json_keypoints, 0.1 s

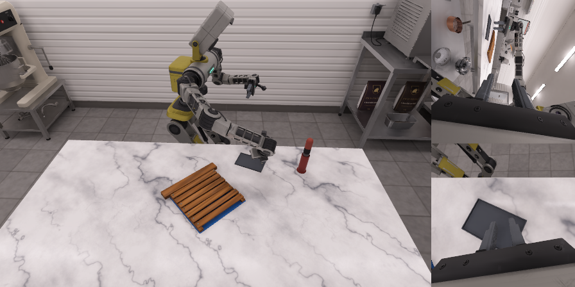R 473 -330 49, -27 48 -83, 86 51 2, 26. L 309 142 138, 0 -100 1, 0 1 100, 40. Base. Camera 585 -1324 987, -25 72 -65, 95 31 -1
{"right": {"points": [504.6, -388.2, 149.4, 453.1, -341.7, 48.9, 492.3, -318.6, 49.8]}, "left": {"points": [309.3, 261.6, 137.3, 309.2, 141.9, 168.5, 309.2, 141.4, 108.2]}, "base": [0.0, 0.0, 0.000]}

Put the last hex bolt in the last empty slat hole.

{"right": {"points": [505.6, -405.5, 143.4, 462.2, -335.9, 52.9, 505.6, -322.4, 53.9]}, "left": {"points": [309.6, 261.8, 138.7, 309.3, 142.1, 169.9, 309.5, 141.6, 109.6]}, "base": [0.1, 0.0, -0.001]}
